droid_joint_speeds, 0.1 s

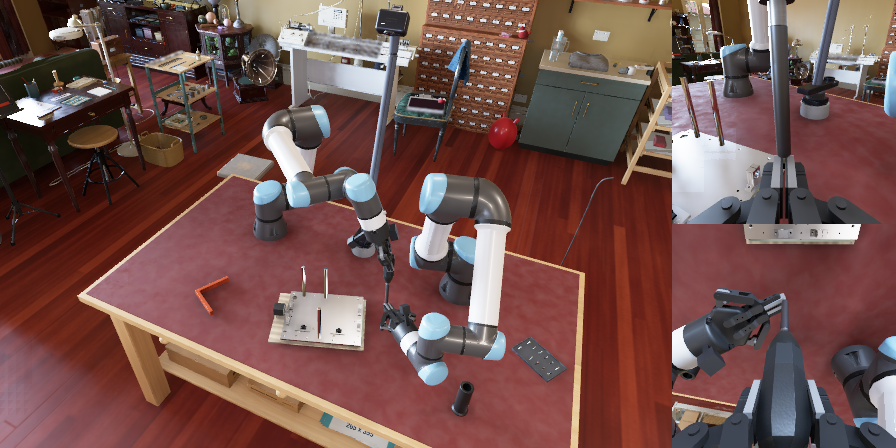R joints 46 21 72 103 71 -62, 380 219 336, -11 35 -93, -94 -34 -1, 32. L joints -14 26 107 51 59 4, 393 243 145, -70 -70 -13, -71 70 0, 1. Camera 1371 488 1252, -72 -33 -61, -42 91 2

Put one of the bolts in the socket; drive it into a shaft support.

[0.00, 0.00, 0.00, 0.00, 0.00, 0.00, 0.74, 0.00, 0.04, 0.02, 0.05, 0.00, 0.00, 1.00]
